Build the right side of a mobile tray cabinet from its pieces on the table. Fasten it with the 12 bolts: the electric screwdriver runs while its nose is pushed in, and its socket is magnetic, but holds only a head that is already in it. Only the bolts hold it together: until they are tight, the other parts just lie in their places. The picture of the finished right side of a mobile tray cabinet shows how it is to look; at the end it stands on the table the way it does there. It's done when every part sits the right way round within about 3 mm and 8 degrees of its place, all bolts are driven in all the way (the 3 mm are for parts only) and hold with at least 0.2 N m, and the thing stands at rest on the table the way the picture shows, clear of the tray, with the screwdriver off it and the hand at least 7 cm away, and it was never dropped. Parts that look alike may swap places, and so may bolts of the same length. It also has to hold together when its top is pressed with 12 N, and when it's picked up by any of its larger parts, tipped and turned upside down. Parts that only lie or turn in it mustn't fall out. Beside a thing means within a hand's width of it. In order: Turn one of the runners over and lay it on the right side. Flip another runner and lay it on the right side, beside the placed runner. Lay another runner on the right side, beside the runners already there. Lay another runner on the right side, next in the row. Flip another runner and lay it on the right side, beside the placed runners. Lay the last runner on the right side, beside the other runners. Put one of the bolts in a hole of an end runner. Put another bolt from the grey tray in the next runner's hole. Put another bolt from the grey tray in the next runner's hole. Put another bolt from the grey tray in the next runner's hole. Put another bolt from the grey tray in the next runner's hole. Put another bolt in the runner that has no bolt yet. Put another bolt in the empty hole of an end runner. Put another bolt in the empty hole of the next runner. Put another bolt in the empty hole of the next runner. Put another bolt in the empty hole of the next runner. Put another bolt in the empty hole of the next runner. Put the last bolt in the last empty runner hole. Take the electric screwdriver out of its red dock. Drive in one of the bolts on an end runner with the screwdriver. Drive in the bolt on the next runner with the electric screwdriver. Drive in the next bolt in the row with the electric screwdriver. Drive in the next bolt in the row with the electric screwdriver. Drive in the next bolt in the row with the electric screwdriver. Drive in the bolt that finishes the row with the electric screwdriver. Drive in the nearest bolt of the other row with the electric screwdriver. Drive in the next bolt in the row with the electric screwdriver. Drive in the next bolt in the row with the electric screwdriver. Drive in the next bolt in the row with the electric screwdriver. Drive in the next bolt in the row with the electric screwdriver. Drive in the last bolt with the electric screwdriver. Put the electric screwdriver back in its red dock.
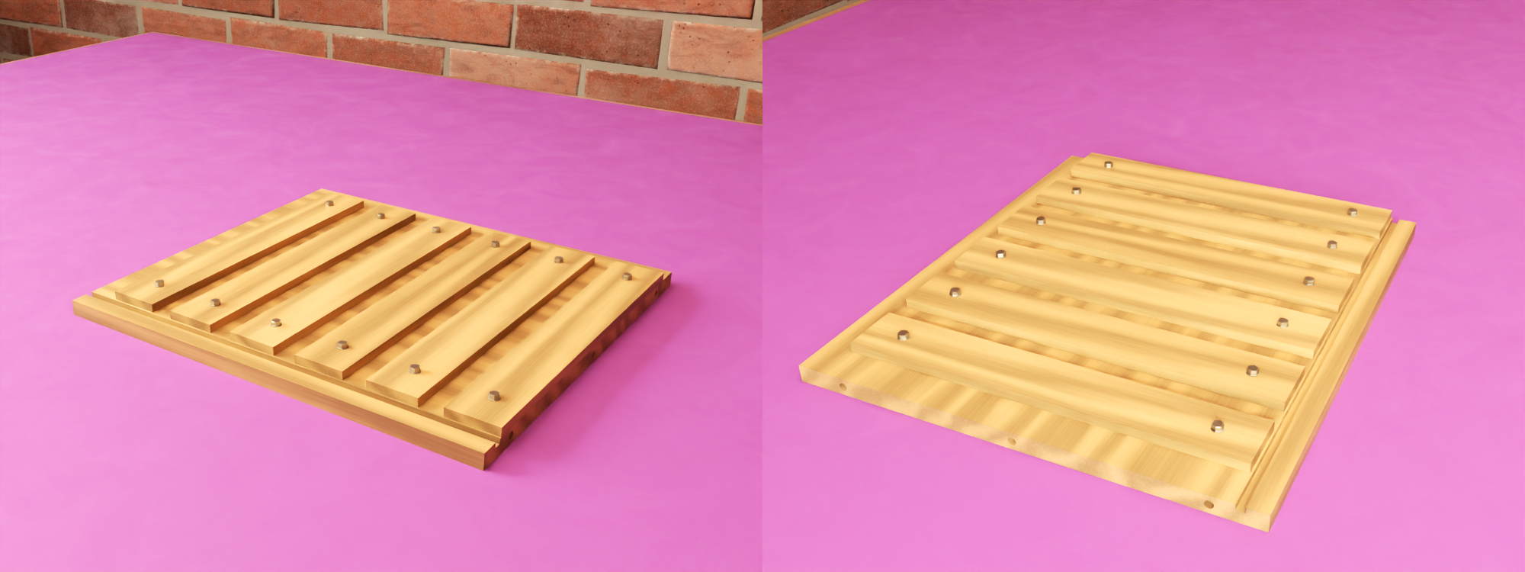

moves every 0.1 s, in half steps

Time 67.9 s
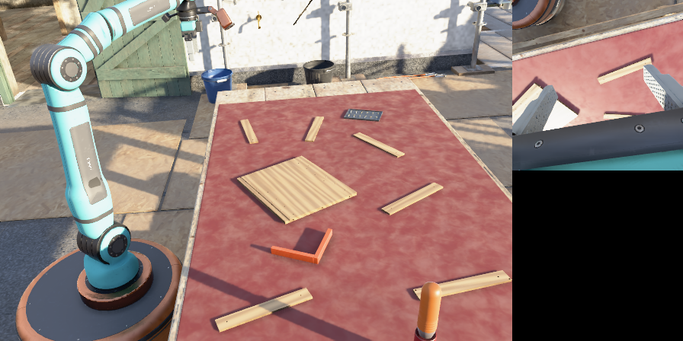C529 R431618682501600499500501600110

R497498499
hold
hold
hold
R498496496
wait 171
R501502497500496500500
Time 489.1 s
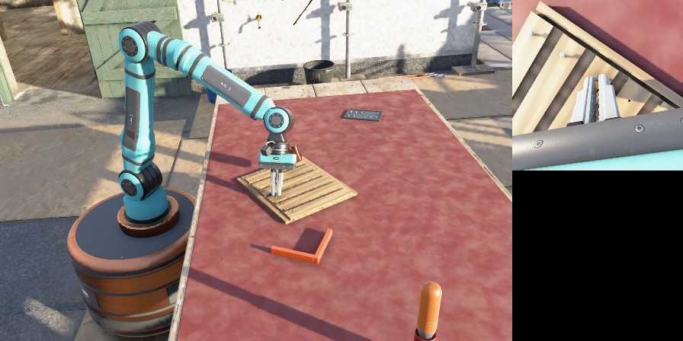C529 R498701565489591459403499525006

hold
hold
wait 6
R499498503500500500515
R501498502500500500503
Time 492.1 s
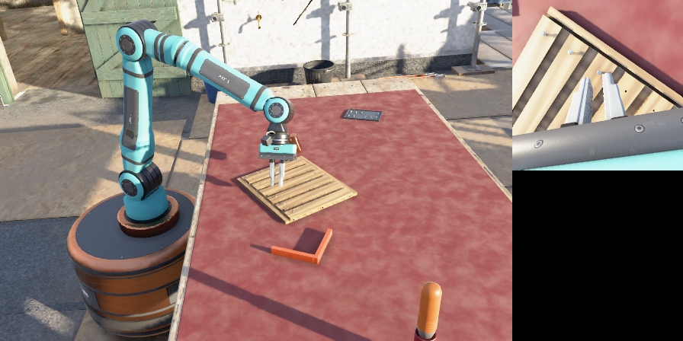C529 R498694567489591459403499524015

hold
hold
hold
hold
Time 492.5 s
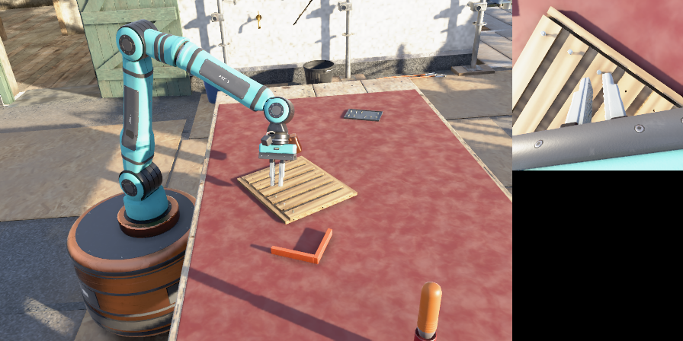C529 R498694567489591459403499524015

hold
hold
hold
hold
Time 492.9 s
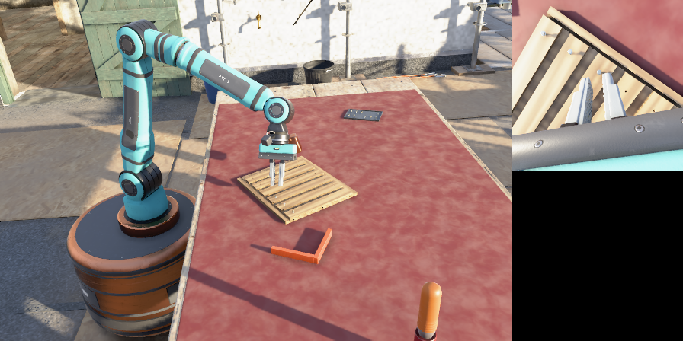C529 R498694567489591459403499524015

hold
hold
hold
hold
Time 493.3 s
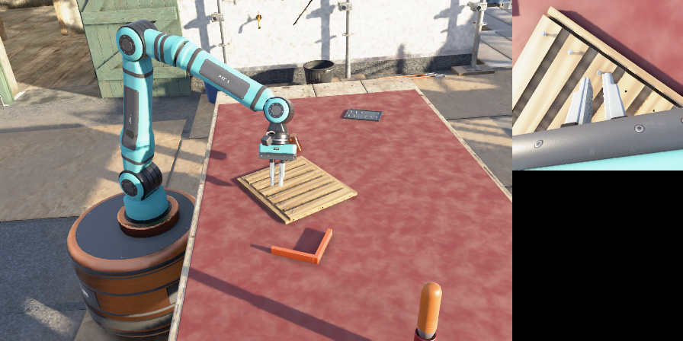C529 R498694567489591459403499524015

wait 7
R500498504
R507498514502502499500
R519498531504502498500
R541498560507504496500
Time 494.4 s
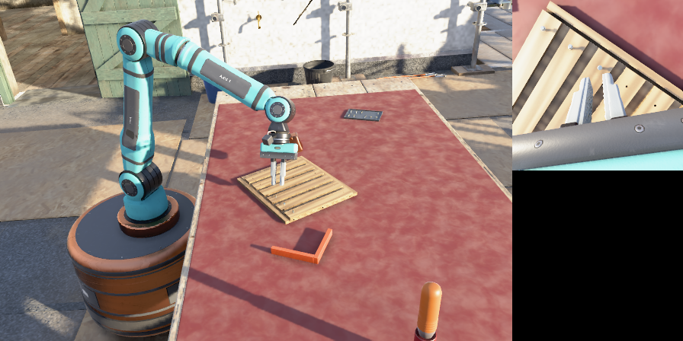C529 R500694570489591460403500525015

R560498586511504495500
R576498610513506496500
R586498620515506495500
R590498628516506497500
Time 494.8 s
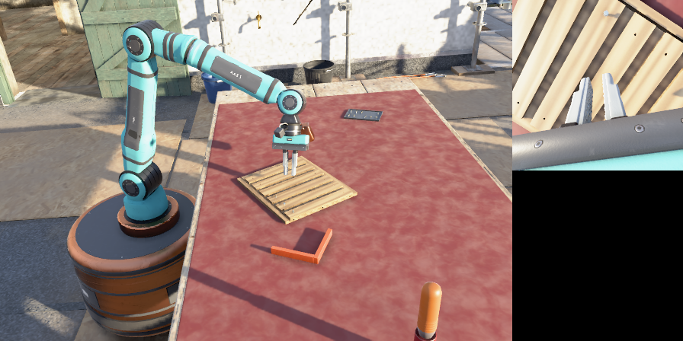C529 R512694585490594466404500528015

R593496630515506495500
R590492632515506495500
R590490634515506495500
R588490633515506495500
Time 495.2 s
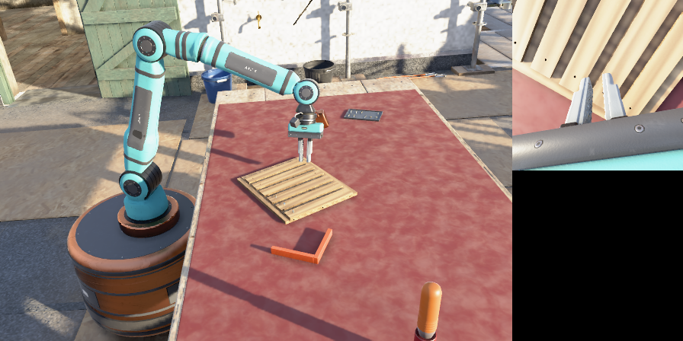C529 R526693605491596474405500531015

R588492633517506494500
R586494629517506494500
R584496626517506494500
R585500623514506493500
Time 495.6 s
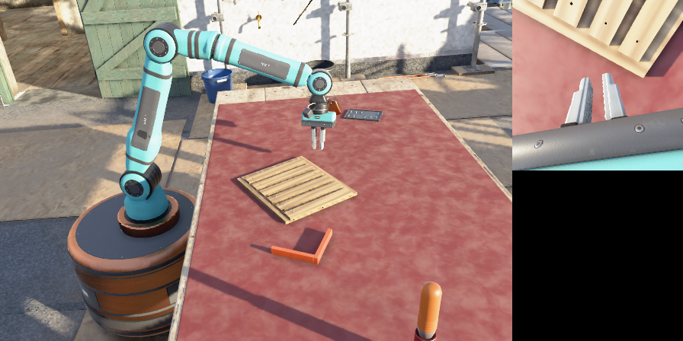C529 R539693625494598482406500535015

R589504621514504493500
R591506620514504493500
R592504620515506495500
R590498619515506495500
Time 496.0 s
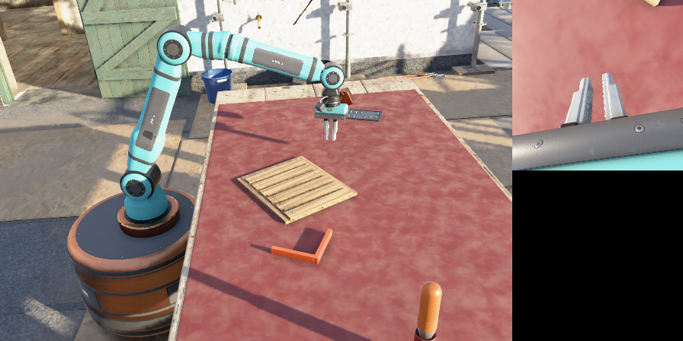C529 R553694644496599489407500537015

R587496618514506493500
R585496619516506492500
R588498619516506492500
R589500621516506492500
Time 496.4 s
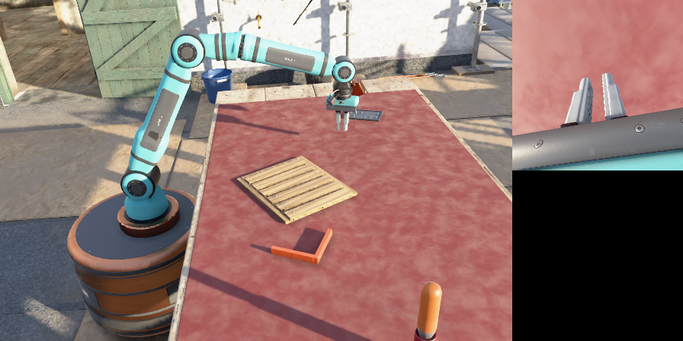C529 R566694662499600497409500541015

R590504625514506493500
R592504628514506493500
R594504632514506493500
R595504629516506492500
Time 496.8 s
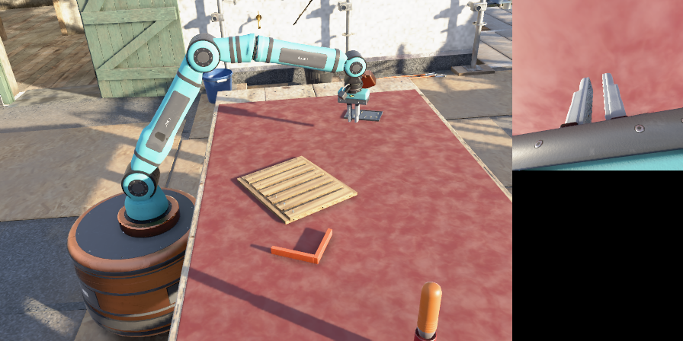C529 R581695682503600505410500544015

R594504628515506490500
R591506622515506490500
R588508619513506491500
R583512611513504491500
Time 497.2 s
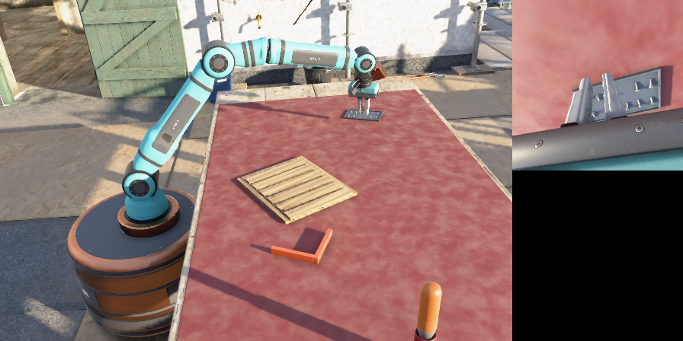C529 R595696701507599512412501547015

R575516597513504494500
R557516570
R536514547507502496500
R519508524
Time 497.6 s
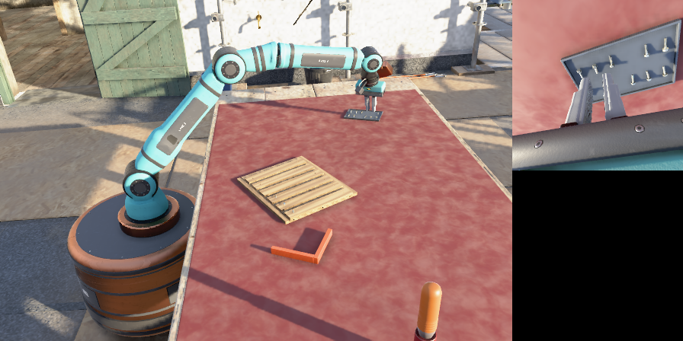C529 R604699712509598516412500548015

R508502512
hold
hold
hold
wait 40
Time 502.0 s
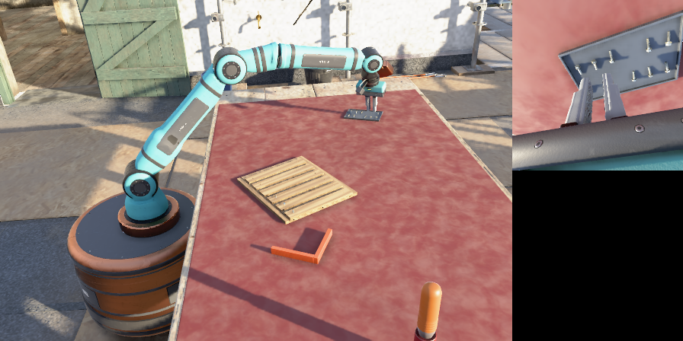C529 R604699713510598517412501548015

R497496499502500499503
R497498499506500495500
R498498496513498491494
R496498493524498486500
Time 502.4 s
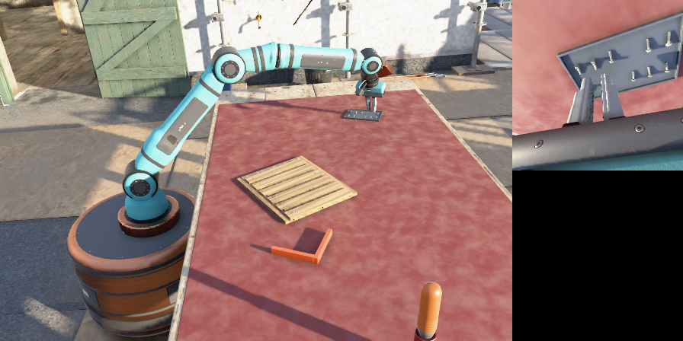C529 R604699714512597519412501548012

R495498489533496481500
R494500487540496478500
R493500490544496476500
R495502494546498475500
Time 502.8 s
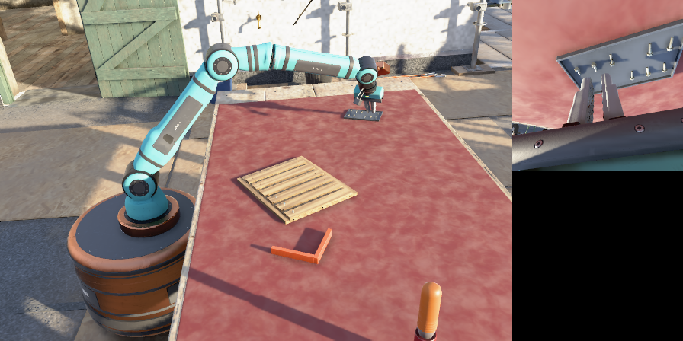C529 R603700712522589541411501546012

R496502496546500475500
R496504496546500475500
R496506493544500476500
R497508495540500478500
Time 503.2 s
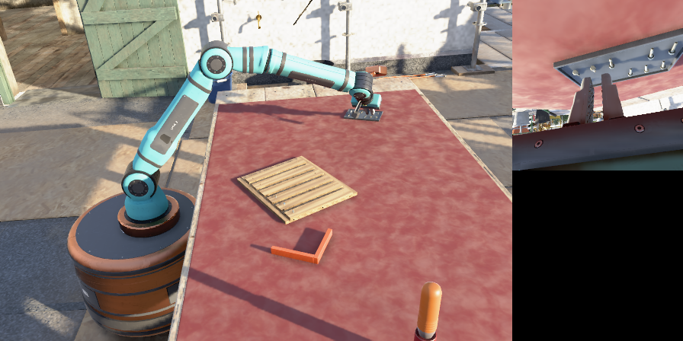C529 R603701712532573561411501545012

R497510495532502484500
R497512499522502489500
R496510502513500494500
R498510501
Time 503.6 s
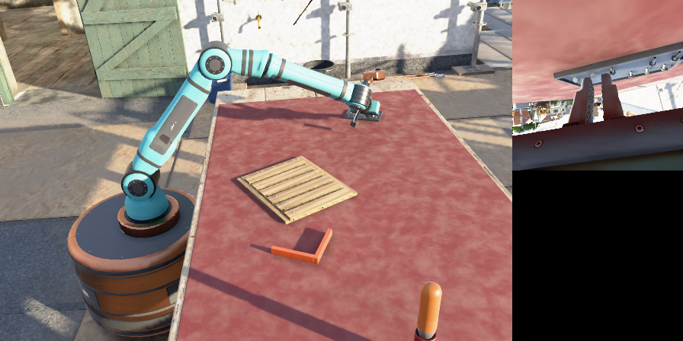C529 R603703711536563568411501546012

hold
R500504500
hold
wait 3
R498500501500500500488
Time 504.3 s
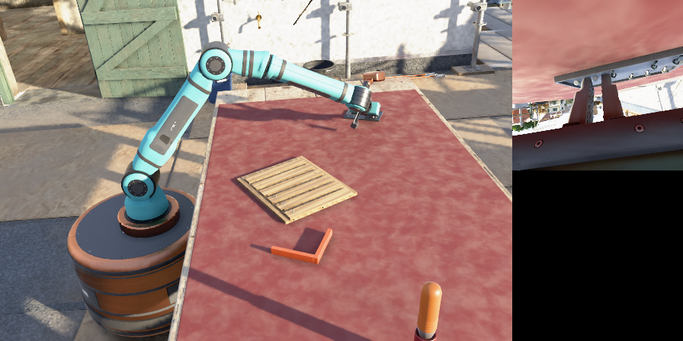C529 R603704711536562569411501546012

hold
hold
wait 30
R496496497498500501500
R491486491
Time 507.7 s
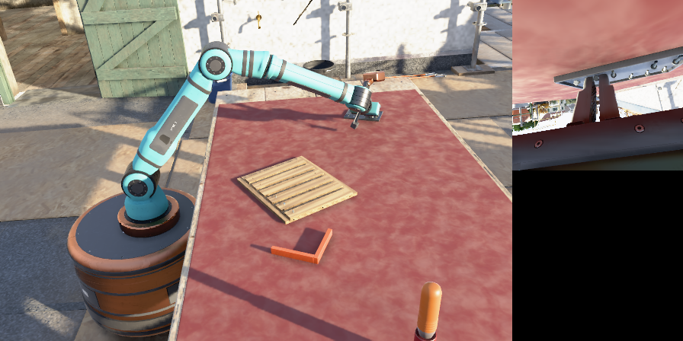C529 R603704711536562569411500546006

R480474478495500503500
R461460457493500504500
R442456437489500505500
R429460419486502507500
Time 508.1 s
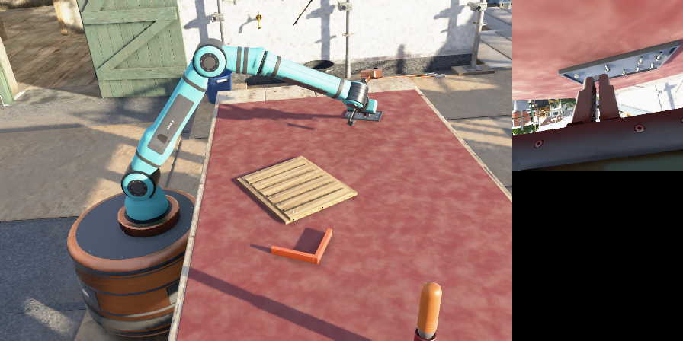C529 R597699705535566567411501546006

R418466406484502508500
R411474397482502509500
R405476389481500512500
R401478386479500512500
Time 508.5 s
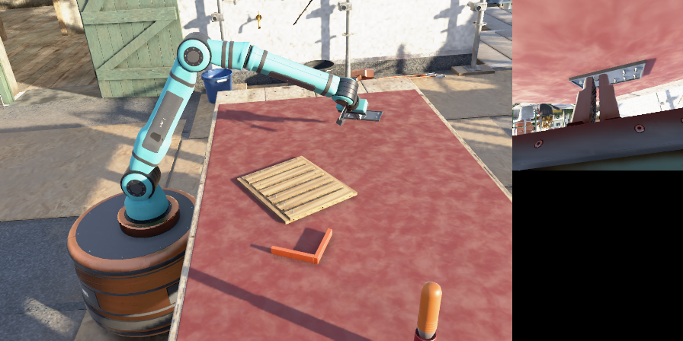C529 R584695689532573560412501547006

R399482380479500512500
R399488380479502512500
R398494379478502511500
R399494380479500512500
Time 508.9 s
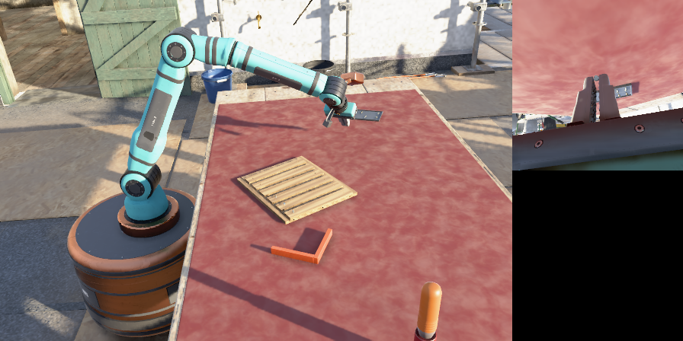C529 R569694670529581552412501547006

R399494380479500512500
R399496380481500512500
R400500382481502512500
R401502384480502510500
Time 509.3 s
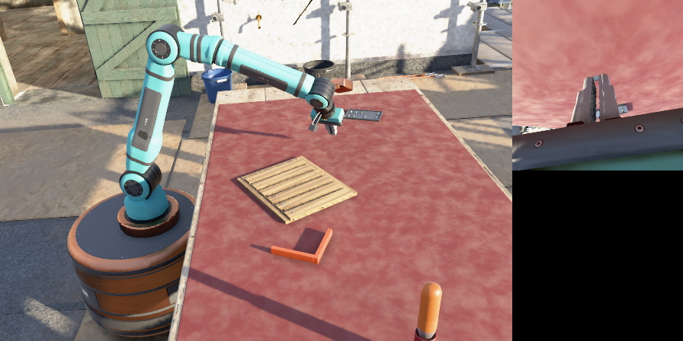C529 R553693651524587544412500548006

R399502385478500511500
R399500385479500512500
R397500386479500512500
R399500385479502512500
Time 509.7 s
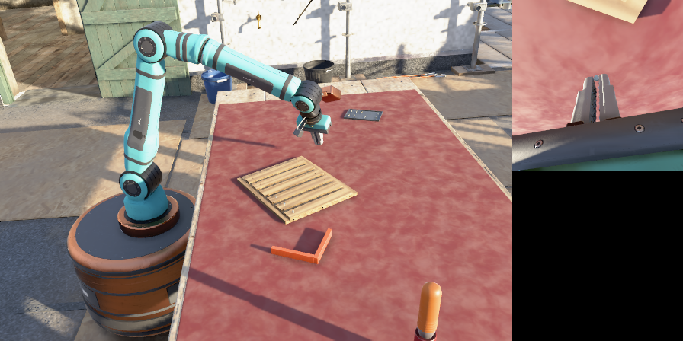C529 R538694633519592534412500548006

R398500383479502512500
R401502380479502512500
R401502377479500512500
R403502376479500512500
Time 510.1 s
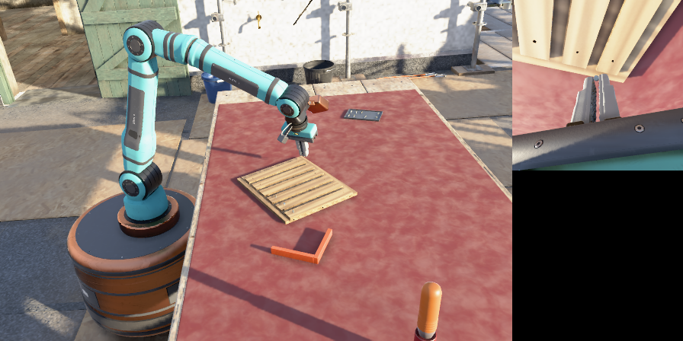C529 R523694615514596525413500548006

R400502378479500512500
R394502380479502512500
R392504381479502512500
R398500383480502510500
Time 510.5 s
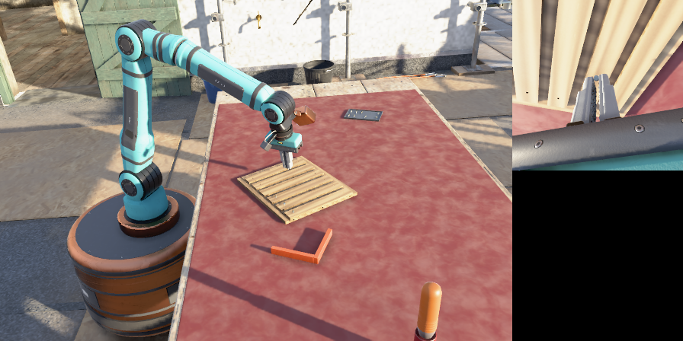C529 R507695596508599515413500549006

R405502389480500510500
R417506398483500511500
R431510418487500509500
R452514443490500507500
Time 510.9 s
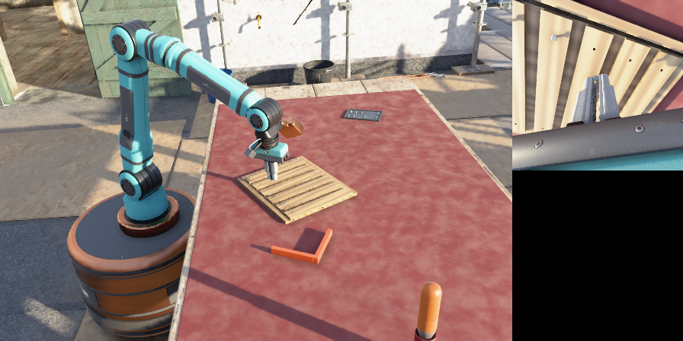C529 R495696580504600506413500549006

R471512468
R486510485
hold
R496502497
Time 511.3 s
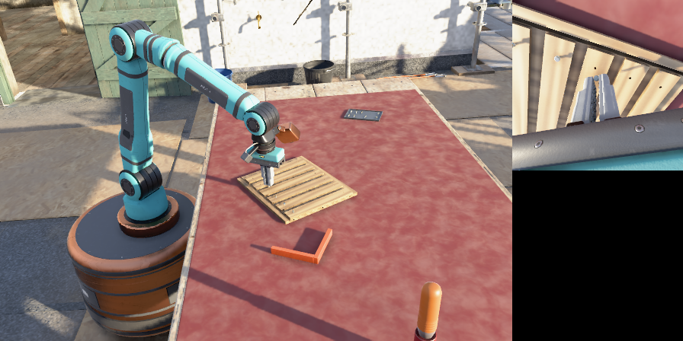C529 R492698577502600505413500549006

hold
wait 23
R495500498
R492504493
R491508491
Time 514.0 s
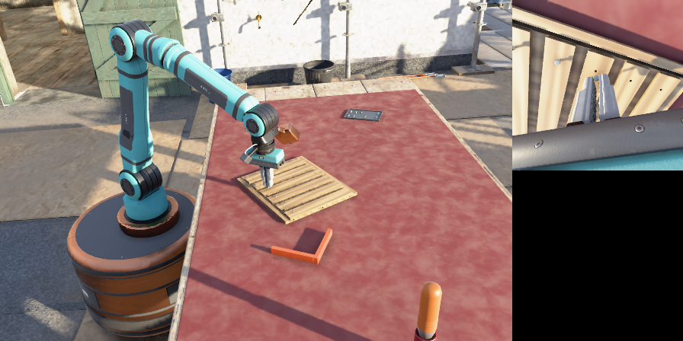C529 R492699576502600505413500549006

R493510490
R496508496
R496508497
hold
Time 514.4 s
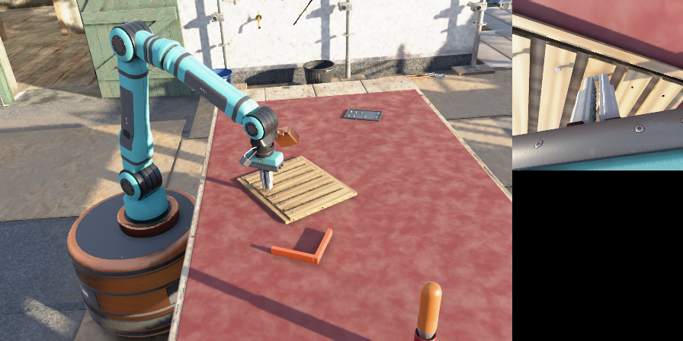C529 R491700575502600504413500549006

R498502501498500501500
R498500501491500504500
R499500503482500509500
R500500504472500516500
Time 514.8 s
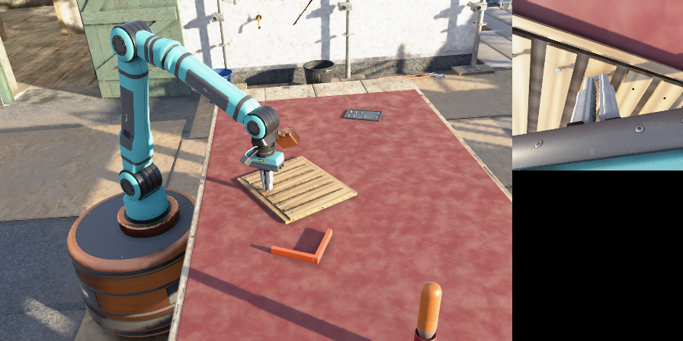C529 R491701575499600499413500549006

R501500506465500519500
R501502506461500524500
R503502505458500523500
R503502505458500523500
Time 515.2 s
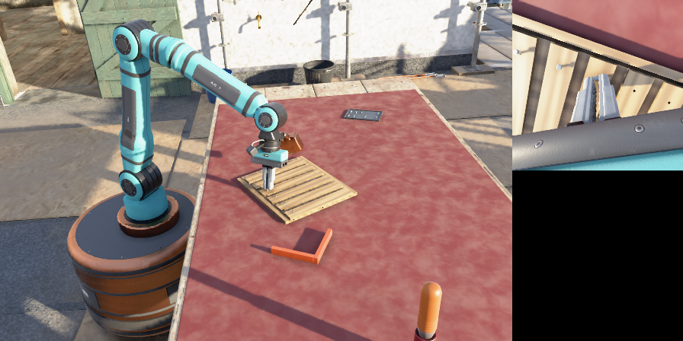C529 R492701576487597478413500549006

R503502505461500521500
R502502504472500516500
R501500502482500509500
hold
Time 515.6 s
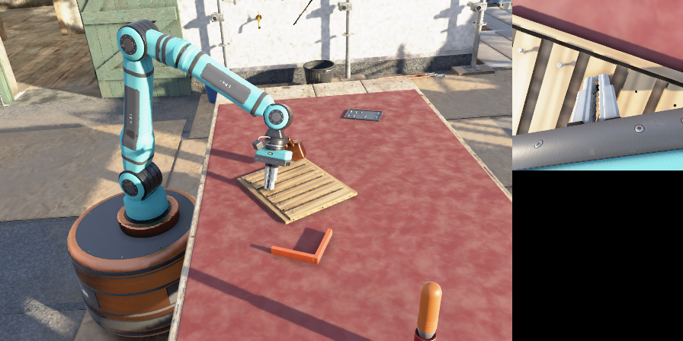C529 R492702576479591464413499549006

hold
hold
hold
hold
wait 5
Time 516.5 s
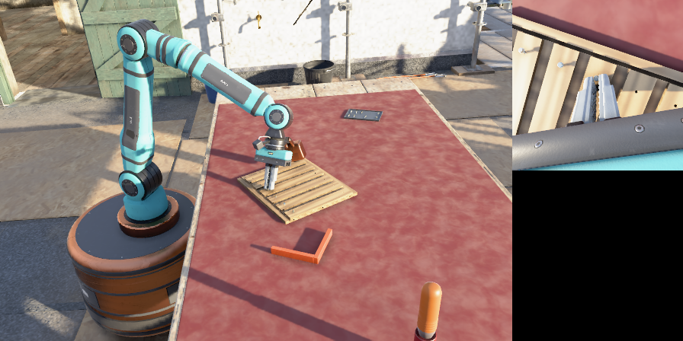C529 R492702576479591463413500549006

hold
hold
hold
hold
hold
